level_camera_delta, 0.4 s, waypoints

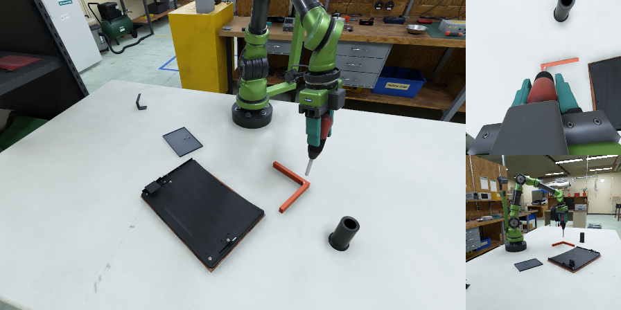R 199 341 422, 16 97 -17, -73 -1 -68, 41. Camera 542, -2 69 73, 100 2 0

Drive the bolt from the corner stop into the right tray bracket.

R499521501501499499490
